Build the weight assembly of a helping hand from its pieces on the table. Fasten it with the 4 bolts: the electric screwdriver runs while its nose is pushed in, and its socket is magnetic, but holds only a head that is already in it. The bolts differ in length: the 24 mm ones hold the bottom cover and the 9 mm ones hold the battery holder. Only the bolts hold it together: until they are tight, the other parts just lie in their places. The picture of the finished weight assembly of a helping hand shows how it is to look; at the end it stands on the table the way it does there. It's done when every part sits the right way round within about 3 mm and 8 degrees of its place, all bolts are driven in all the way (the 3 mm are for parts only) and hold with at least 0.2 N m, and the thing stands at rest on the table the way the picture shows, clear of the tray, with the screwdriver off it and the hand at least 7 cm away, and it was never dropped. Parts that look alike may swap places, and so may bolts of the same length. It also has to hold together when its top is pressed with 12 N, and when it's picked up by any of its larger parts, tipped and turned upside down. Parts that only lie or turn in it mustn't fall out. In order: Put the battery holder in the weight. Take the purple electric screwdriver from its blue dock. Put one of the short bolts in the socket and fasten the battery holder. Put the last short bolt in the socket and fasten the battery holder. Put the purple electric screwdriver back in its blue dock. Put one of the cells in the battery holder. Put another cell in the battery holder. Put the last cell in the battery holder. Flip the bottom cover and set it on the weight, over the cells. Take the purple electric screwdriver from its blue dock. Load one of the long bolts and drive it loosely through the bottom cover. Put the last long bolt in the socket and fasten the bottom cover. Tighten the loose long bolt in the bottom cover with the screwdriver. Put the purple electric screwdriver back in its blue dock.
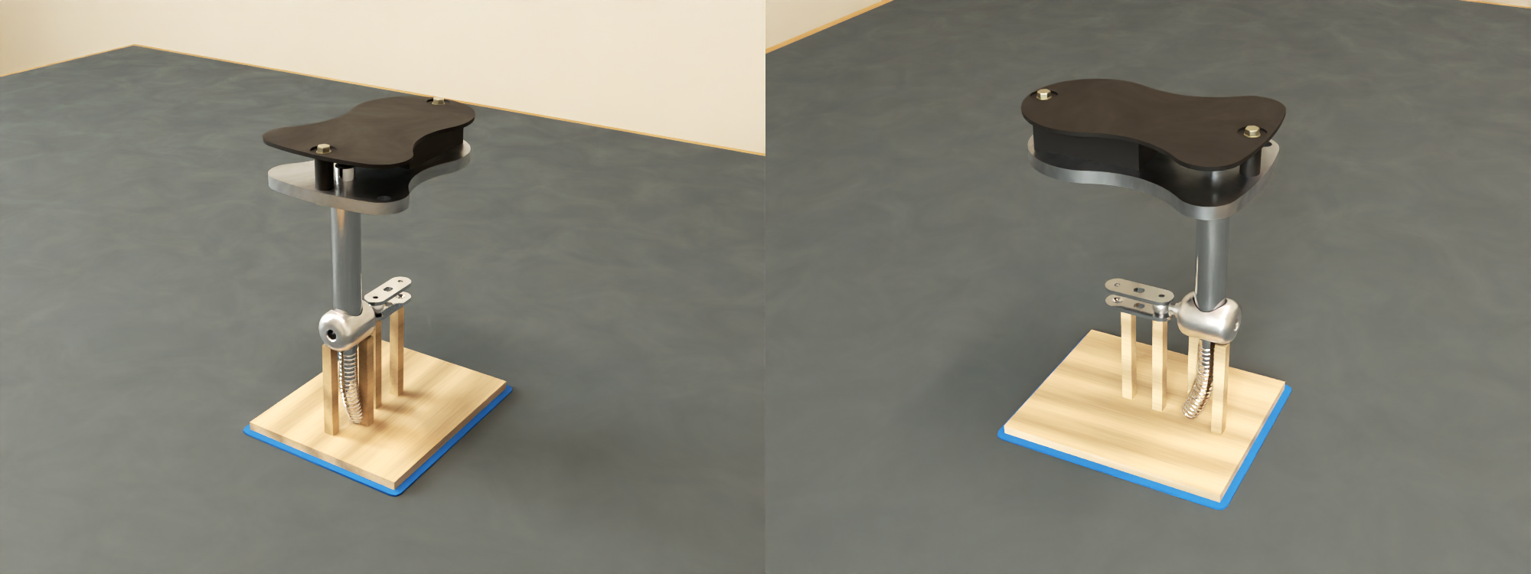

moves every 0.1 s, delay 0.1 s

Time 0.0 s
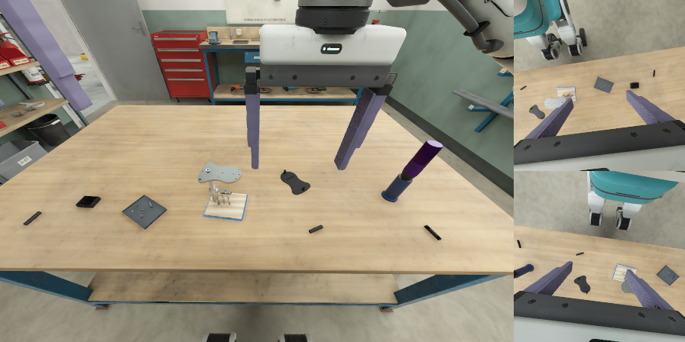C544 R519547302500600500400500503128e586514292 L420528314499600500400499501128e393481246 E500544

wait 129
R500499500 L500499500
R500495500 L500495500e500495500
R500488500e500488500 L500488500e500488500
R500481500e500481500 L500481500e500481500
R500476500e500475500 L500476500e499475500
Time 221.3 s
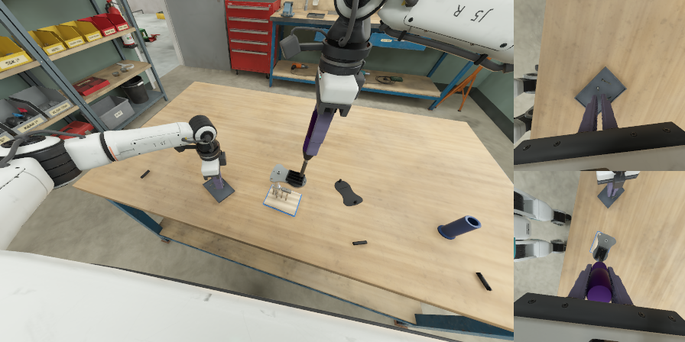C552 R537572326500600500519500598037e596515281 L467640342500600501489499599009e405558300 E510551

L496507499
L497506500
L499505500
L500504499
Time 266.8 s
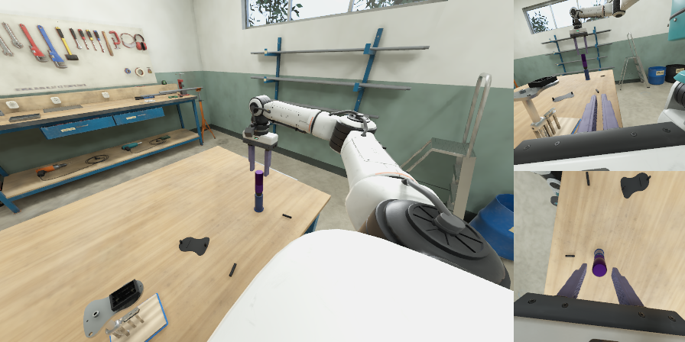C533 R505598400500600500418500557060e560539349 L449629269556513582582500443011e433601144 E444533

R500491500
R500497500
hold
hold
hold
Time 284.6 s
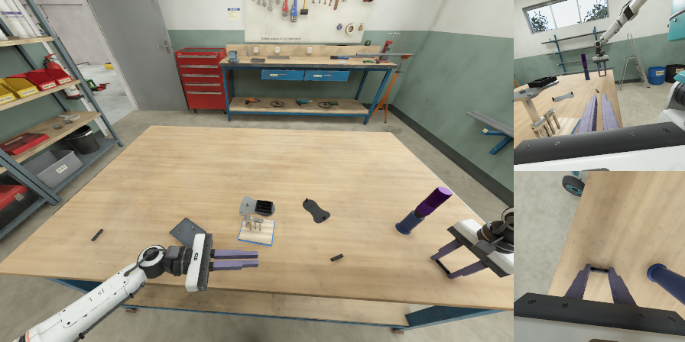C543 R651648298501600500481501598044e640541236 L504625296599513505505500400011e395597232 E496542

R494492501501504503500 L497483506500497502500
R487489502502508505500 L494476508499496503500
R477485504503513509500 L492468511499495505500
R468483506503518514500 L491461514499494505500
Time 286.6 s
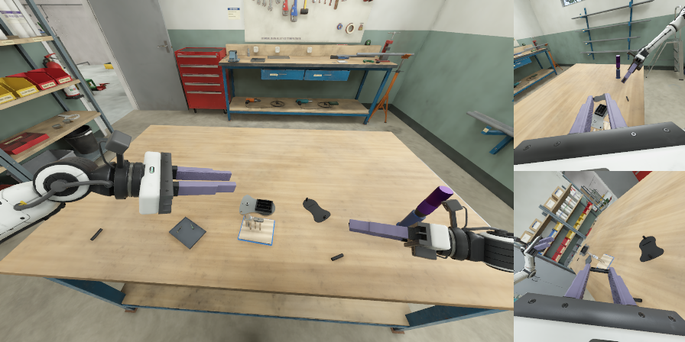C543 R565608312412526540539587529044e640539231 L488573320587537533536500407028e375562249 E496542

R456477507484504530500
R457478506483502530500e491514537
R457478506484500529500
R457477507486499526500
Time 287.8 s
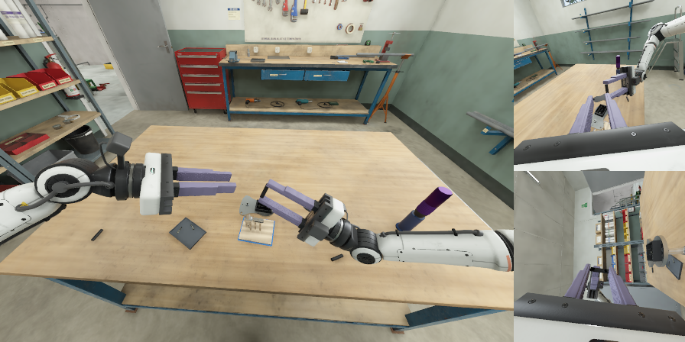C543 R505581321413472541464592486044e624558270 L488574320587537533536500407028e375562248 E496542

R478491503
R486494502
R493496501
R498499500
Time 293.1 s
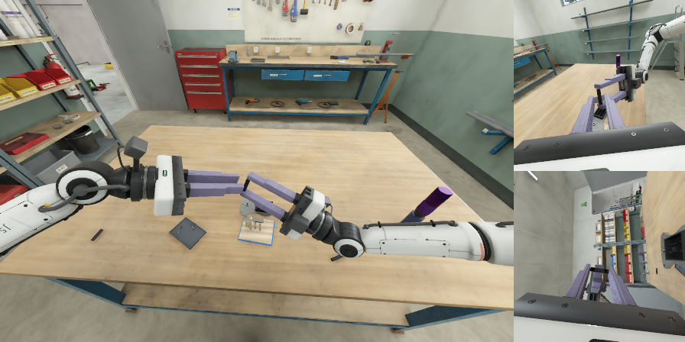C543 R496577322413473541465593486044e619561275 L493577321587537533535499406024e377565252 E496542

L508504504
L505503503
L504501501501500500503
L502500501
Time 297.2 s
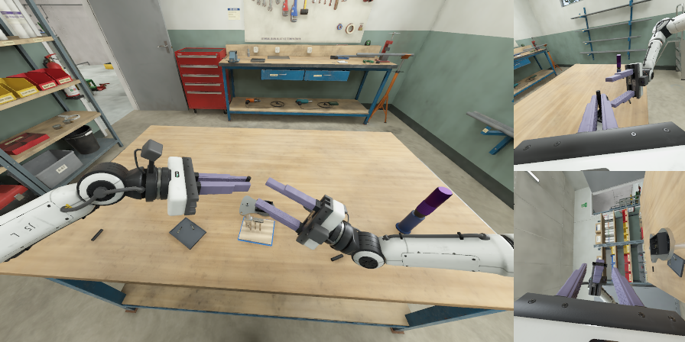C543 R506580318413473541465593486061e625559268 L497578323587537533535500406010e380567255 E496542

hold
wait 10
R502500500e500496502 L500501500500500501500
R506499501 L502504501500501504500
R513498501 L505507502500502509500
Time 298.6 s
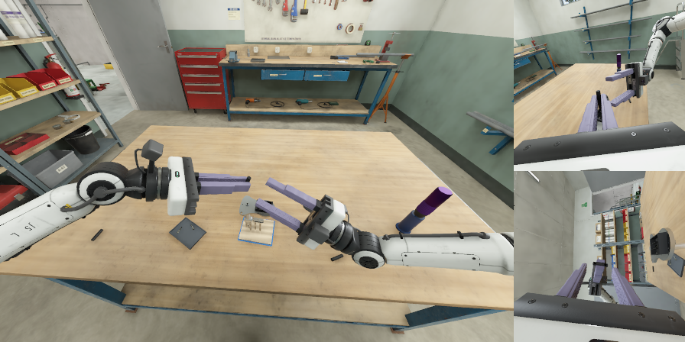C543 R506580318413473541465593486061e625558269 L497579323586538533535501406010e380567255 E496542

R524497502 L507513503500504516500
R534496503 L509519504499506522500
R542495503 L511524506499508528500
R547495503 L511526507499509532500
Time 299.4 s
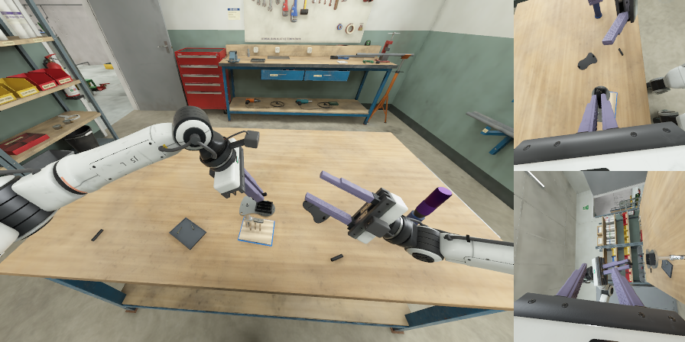C543 R539576320413473542465593486061e636547250 L505598328540591513503512401010e408554287 E496542

R522498501 L507518504494511526500
R513498501 L506513503495509520500
R505499501 L504509502497507514500
L502505502498504508500
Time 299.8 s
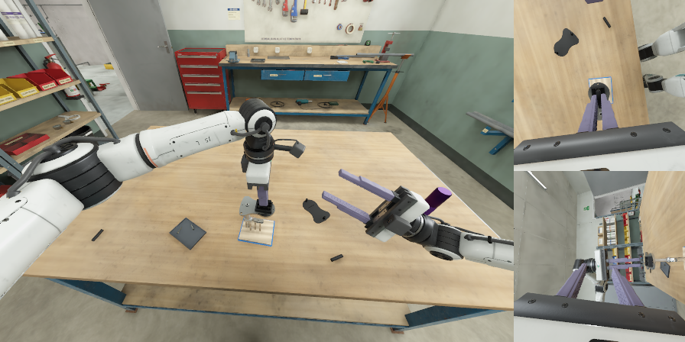C543 R548576320413473541465593486061e638544245 L508605329505600500484501401010e435545296 E496542

L501502501
hold
L500500500500500500500
hold
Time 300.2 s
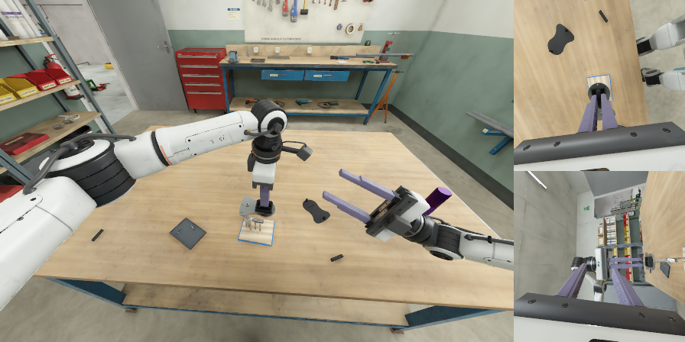C543 R548576320413473541465593486061e638544245 L508606330500600499482499402010e441544297 E496542

hold
hold
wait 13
L500502500
L500506500
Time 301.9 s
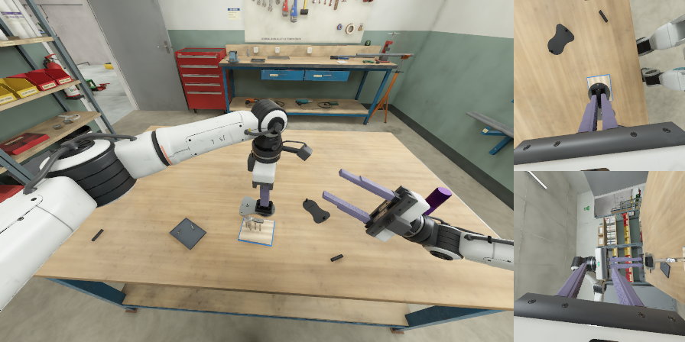C543 R548576320413473541465593486061e638544245 L508606330500600499482499402010e441544297 E496542

L500509500500501500500
L500509500
L500507500
L500504500
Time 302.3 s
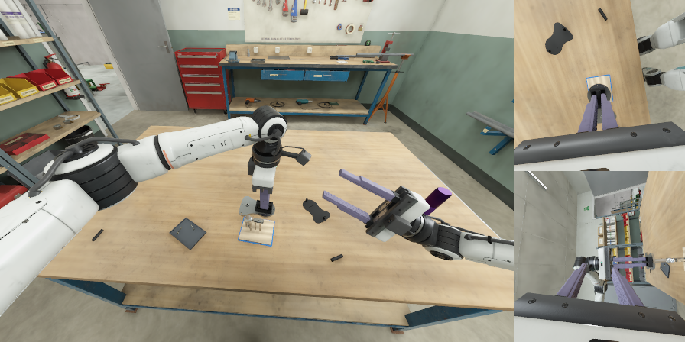C543 R548576320413473541465593486061e638544245 L508609330500600499481499402010e441545297 E496542

hold
L498501500
hold
L498501501
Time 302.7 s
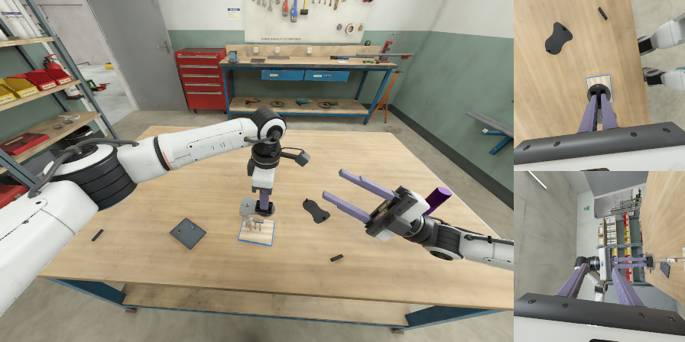C543 R548576320413473541465593486061e638544245 L508610330501600499481499402010e441546297 E496542

hold
L499500500
hold
hold
hold
L500500500500500500507
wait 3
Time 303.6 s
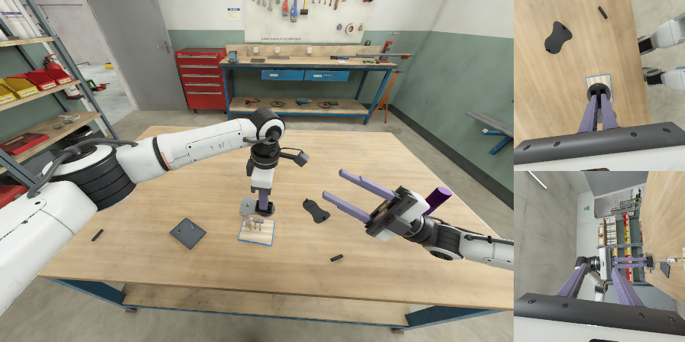C543 R548576320413473541465593486061e638544245 L508610330501600499481499402010e440546296 E496542

hold
hold
L500499500
L500496500
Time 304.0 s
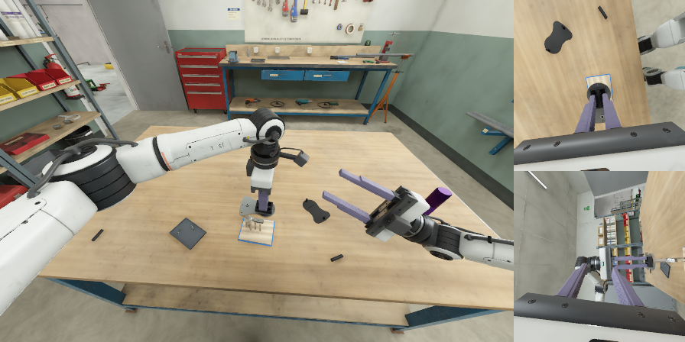C543 R548576320413473541465593486061e638544245 L508610330501600499481499402017e440546296 E496542

L500494500
L500494500
L500495500
L500497500
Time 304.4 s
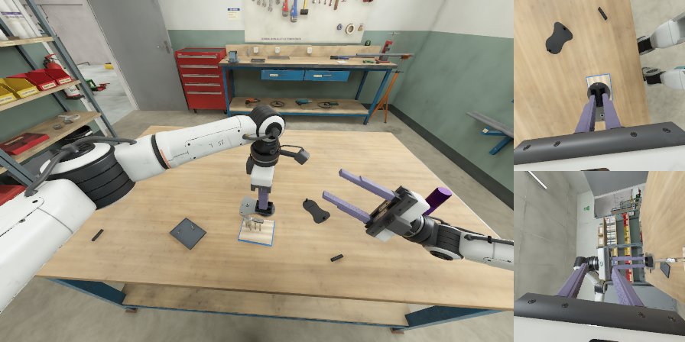C543 R548576320413473541465593486061e638544245 L508608330500600499481499402017e440545297 E496542

hold
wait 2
L500500501500500500496
hold
L501500500
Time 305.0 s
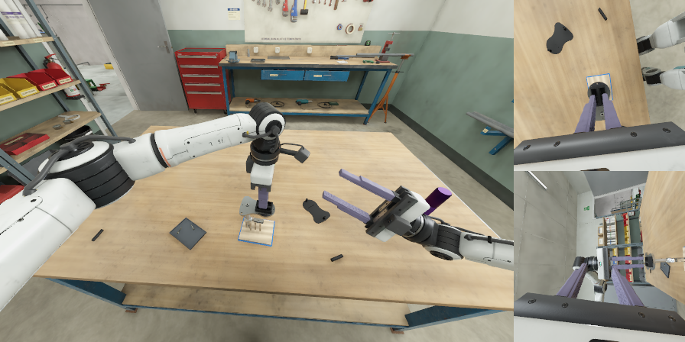C543 R548576320413473541465593486061e638544245 L508607330501600499481499402017e440545297 E496542

L502501499500500500496
L501501499500500500497
L500503500500500500497
L500504500
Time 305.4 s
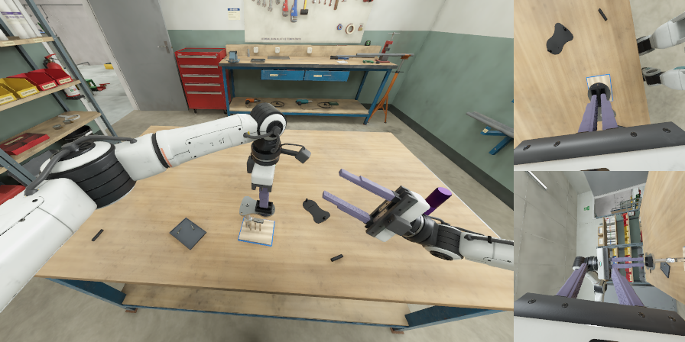C543 R548576320413473541465592486061e638544245 L508607330500600499481499402009e441545297 E496542

L500505500500500500497
L500506500
L500505500
L500504500
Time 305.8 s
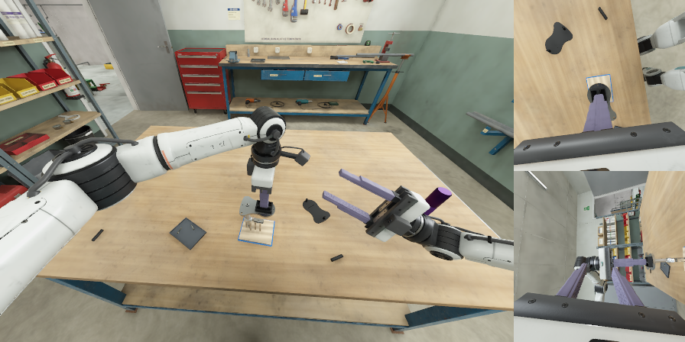C543 R548576320413473541465593486061e638544245 L508610330501600499481499402000e441546296 E496542

hold
hold
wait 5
L500499500
L500495500
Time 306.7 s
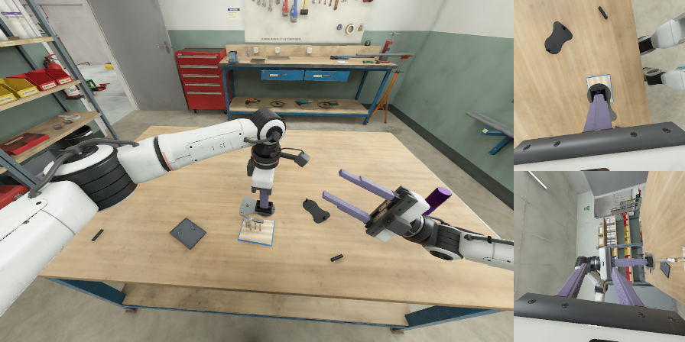C543 R548576320413473541465593486061e638544245 L508610330500600499481499402000e441546297 E496542

L500488500
L500484500
L500486500
L500490500
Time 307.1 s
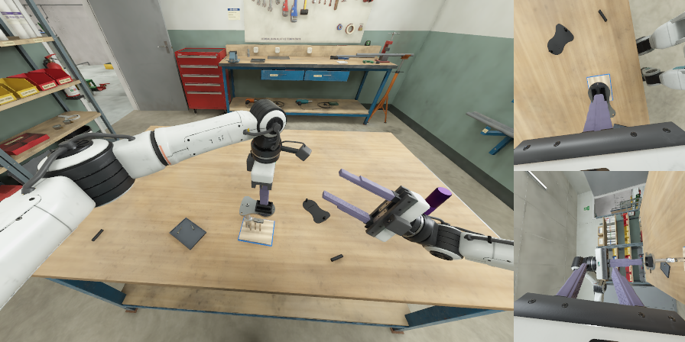C543 R548576320413473541465592486061e638544245 L508605330501600499481499402000e441544297 E496542

L500495500
L500498500
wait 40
E507500
E529499
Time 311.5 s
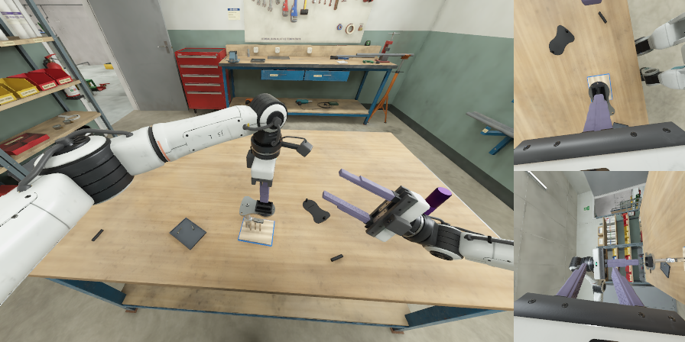C543 R548576320413473541465593486061e638544245 L508603330501600499481499402000e441542297 E496542

E561499
E594498
E619498
E633498
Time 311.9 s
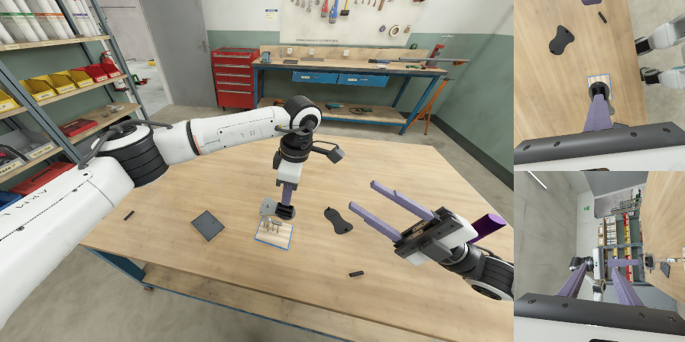C542 R567576308424473559462593494061e638544216 L530603326500600499460499408000e457542308 E509542

E632498
E617498
L500500500501500500500 E589498
E554499
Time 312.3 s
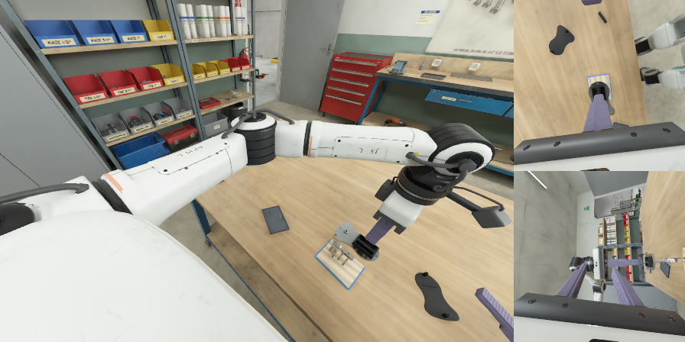C542 R600576261467473591465593515061e611545145 L578603296500600499417499444000e507543320 E541541

hold
hold
hold
hold
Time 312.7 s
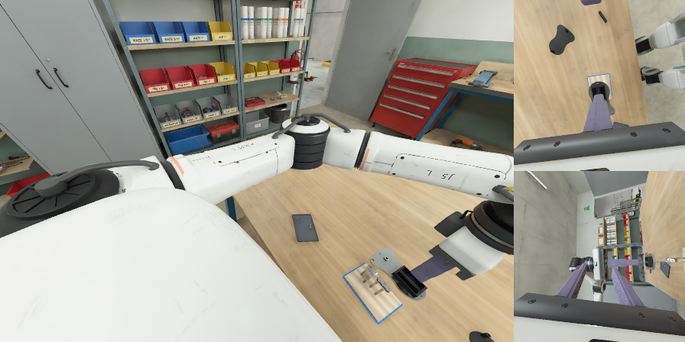C542 R604576242485473595469593521061e593545126 L589603281500600500408500460000e524542317 E552541

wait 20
L499500501500499500540
L497498504500496500540
L494496509500493500540
L489494515500488500540
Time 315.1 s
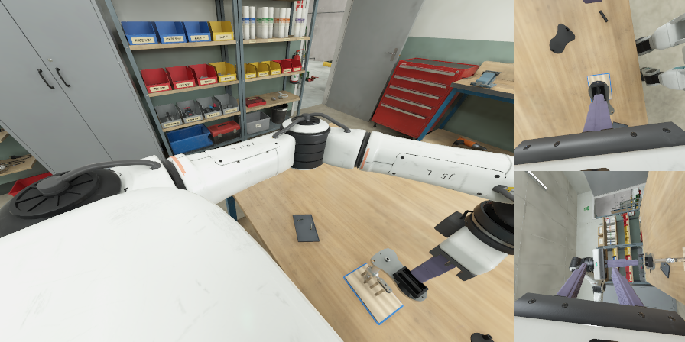C542 R604576242485473595469592521061e593545126 L589603281500600500409500458003e524542318 E552541

L483494522500482500537
L478495530499476500500
L474497535499473501500
L471501538500472501500
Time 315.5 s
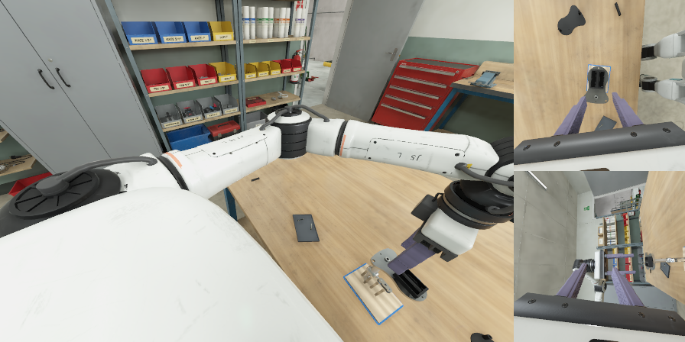C542 R604576242485473595469592521061e593545126 L582601291500600499424500435062e516542327 E552541

L470504539500471500500
L470507539500470500500
L470510538500470501500
L471512538500470501500
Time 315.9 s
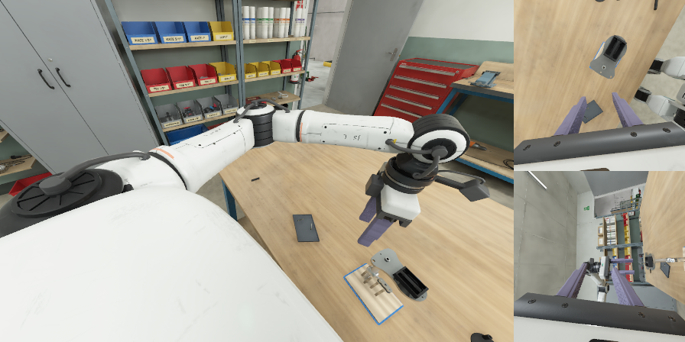C542 R604576242485473595469593521061e593545126 L569602308501600499459500409062e501544339 E552541

L471512538500470501500
L471514537500470501500
L472515538500470501500
L472516538500470500500
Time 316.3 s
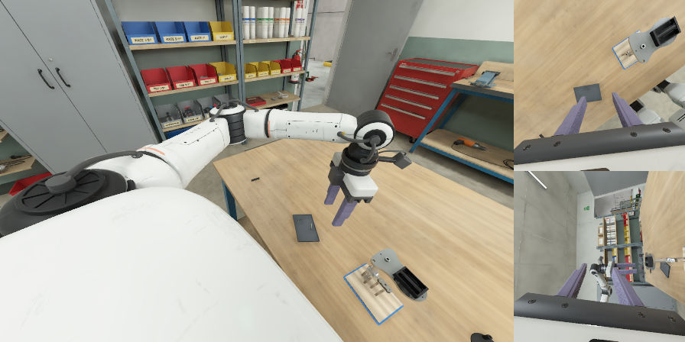C542 R604576242485473595469593521061e593545126 L556608325501600499505499400062e485547346 E552541

L472515538500470500500
L472516537500470500500
L472517537501470501500
L473518537501470501500
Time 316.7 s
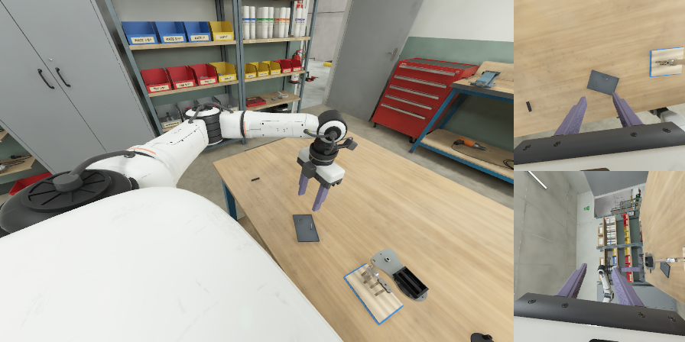C542 R604576242485473595469593521061e593545126 L544615341501600499550498413062e469549349 E552541

L473519536500470500500
L473519536500470500500
L472519536500470500500
L472519536501470500500
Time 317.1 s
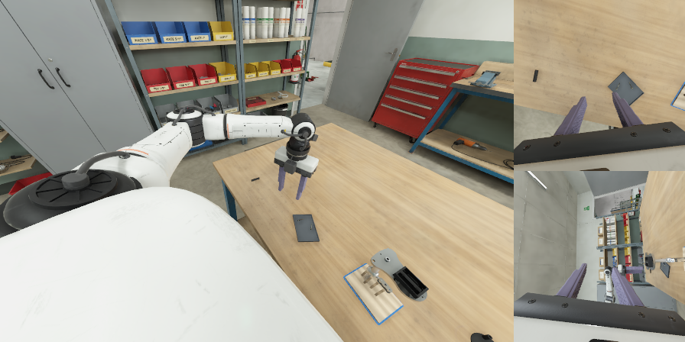C542 R604576242485473595469593521061e593545126 L532623357501600499584499445062e458551349 E552541

L473520536501470500500
L474521536501470500500
L474522535500471500500
L475523534500471500500
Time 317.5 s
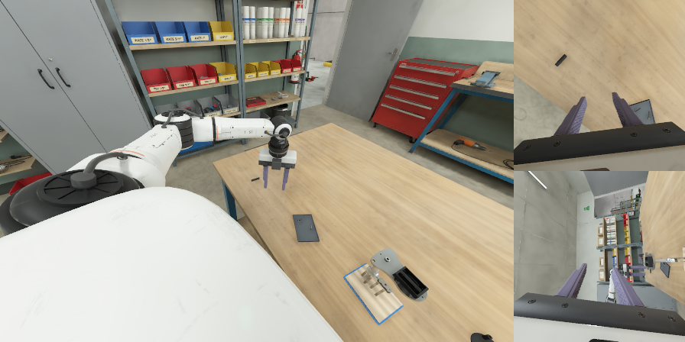C542 R604576242485473595469593521061e593545126 L520632373501600500599499489062e450553348 E552541

L477522532501473500500
L481520527501477500500
L485516522501481500500
L490512515501487500500
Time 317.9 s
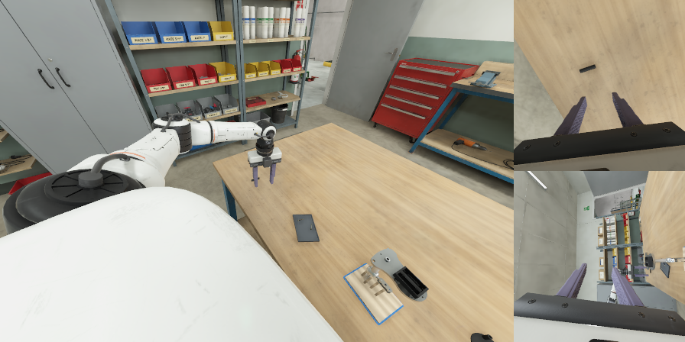C542 R604576242485473595469593521061e593545126 L510642387501600500596499529062e450556347 E552541

L494507508501493500500
L497503503
hold
L500500500500500501500
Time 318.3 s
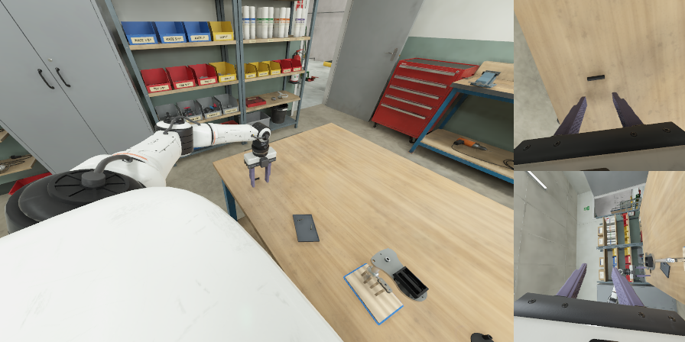C542 R604576242485473595469593521061e593545126 L507645392501600501591498542062e450557347 E552541

hold
L501500500500500500500
hold
hold
hold
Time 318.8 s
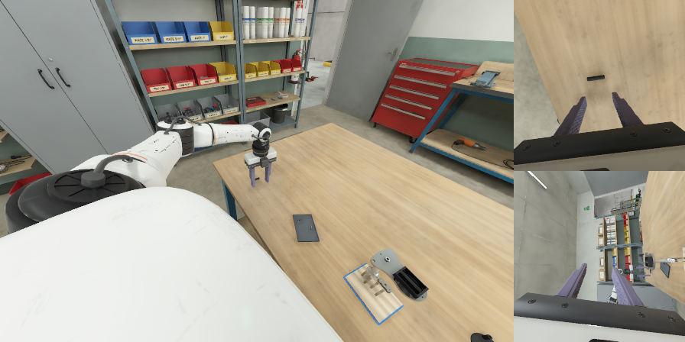C542 R604576242485473595469593521061e593545126 L507645392501600501591499542062e451557347 E552541

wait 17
L499500502
L498501506
L496501511
L494501515
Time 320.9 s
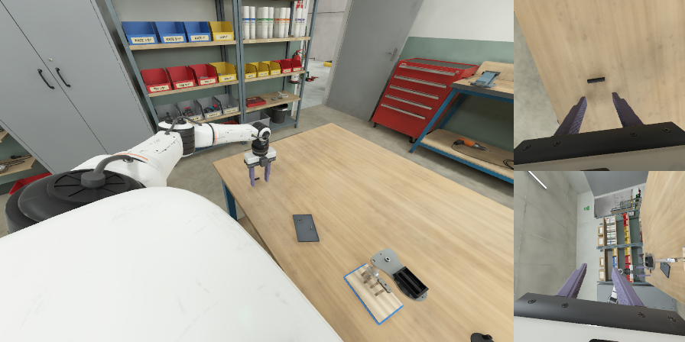C542 R604576242485473595469593521061e593545126 L506646393501600501591499542062e451557347 E552541

L494501515
L496501511
L498500506
hold
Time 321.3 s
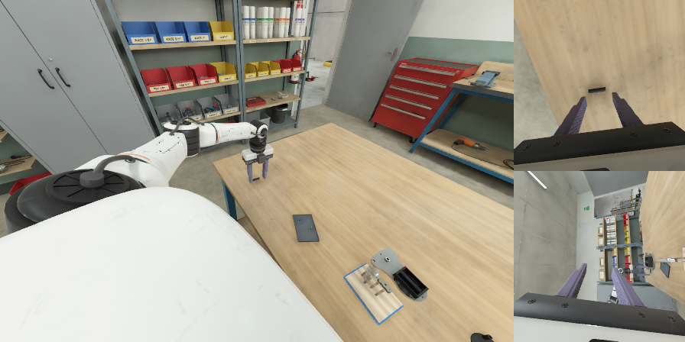C542 R604576242485473595469593521061e593545126 L504646399501600500591499542062e454558347 E552541

hold
hold
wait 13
L499500501
L496500502
